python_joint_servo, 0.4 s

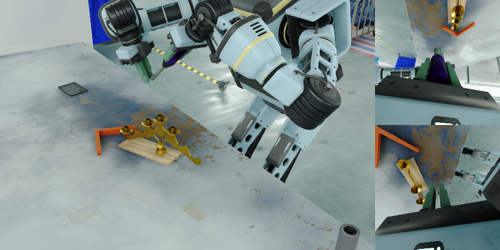R joints 106 15 -63 88 97 -113 144, 465 -35 968, -31 11 -94, -89 -39 25, 11. L joints 100 45 -47 122 100 -77 -14, 442 86 1067, 11 -71 -70, 99 7 8, 36. Torso joints 380. Base. Camera 1000 1012 1442, -48 -73 -48, -84 54 1
right.servo_j([1.854, 0.257, -1.095, 1.537, 1.684, -1.966, 2.509])
right.gripper.move(0.011)
left.servo_j([1.744, 0.783, -0.813, 2.126, 1.738, -1.348, -0.236])
left.gripper.move(0.036)
torso.move(0.380)
base.move(0.000, 0.000, 0.000)

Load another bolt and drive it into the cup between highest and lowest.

right.servo_j([1.918, 0.276, -1.133, 1.504, 1.739, -1.951, 2.481])
left.servo_j([1.744, 0.784, -0.811, 2.127, 1.740, -1.347, -0.236])
left.gripper.move(0.000)
